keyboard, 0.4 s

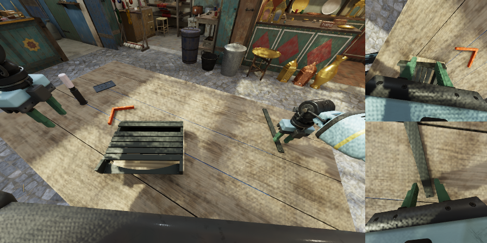R 488 513 329, 0 100 0, 99 0 -17, 40. L -415 290 271, 0 100 0, 1 0 100, 46. Base. Head 4 49. Camera 547, 0 75 66, 100 0 0

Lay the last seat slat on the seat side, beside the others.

R> d1 f16 w1
